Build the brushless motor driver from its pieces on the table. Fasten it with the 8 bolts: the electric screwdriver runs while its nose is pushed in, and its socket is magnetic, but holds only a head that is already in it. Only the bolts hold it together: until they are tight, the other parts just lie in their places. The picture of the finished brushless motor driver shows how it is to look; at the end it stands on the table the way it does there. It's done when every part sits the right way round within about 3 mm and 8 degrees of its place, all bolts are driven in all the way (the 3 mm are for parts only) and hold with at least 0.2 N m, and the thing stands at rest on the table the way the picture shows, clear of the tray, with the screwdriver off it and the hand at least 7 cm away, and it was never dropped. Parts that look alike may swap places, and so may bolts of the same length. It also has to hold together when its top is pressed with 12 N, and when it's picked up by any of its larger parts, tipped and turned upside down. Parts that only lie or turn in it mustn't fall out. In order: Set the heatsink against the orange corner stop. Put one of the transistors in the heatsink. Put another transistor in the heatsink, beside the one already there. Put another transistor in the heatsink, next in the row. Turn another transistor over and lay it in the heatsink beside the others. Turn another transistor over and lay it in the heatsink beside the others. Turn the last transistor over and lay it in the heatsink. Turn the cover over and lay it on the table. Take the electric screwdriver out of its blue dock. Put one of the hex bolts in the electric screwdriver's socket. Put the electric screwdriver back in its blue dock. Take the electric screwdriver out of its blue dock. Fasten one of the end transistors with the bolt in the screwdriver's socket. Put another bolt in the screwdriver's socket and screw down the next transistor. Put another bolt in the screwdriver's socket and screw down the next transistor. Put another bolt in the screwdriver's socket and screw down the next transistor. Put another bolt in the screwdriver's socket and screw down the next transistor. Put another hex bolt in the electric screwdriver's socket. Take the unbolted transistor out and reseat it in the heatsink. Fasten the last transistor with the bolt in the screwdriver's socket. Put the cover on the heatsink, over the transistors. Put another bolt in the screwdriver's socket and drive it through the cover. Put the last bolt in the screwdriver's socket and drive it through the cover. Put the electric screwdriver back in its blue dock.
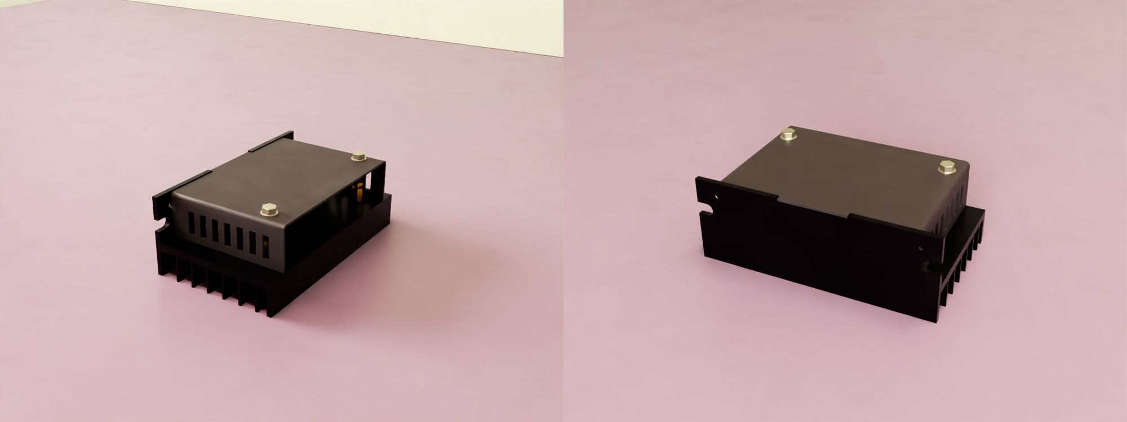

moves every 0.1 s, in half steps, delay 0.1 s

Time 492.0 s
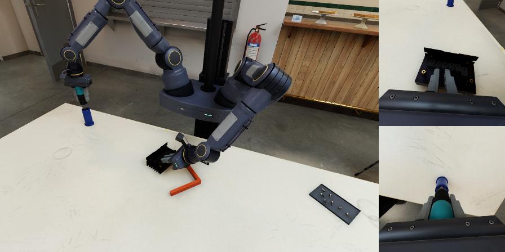C535 R378629480501600501400501500033e430517503 L484658411429558540549500587011e569561401

R501432502
R502428501
R501428502
R502428501
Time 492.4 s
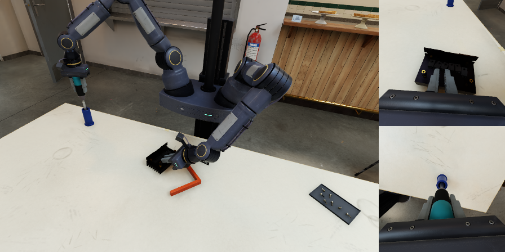C535 R377617480501600501400501500033e435512507 L484658411429558540549500587011e569561401

R502442501
R502456499
R502476499
hold
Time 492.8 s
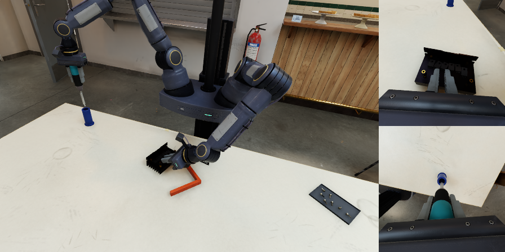C535 R377605480501600501400501500033e439509510 L484658411429558540549500587011e569561401

hold
R502496501
hold
hold
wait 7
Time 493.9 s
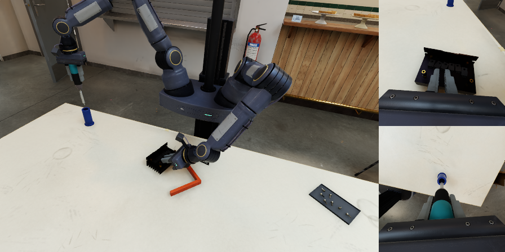C535 R377604480501600501400501500033e440509511 L484658411429558540549500587011e569561401

hold
hold
hold
hold
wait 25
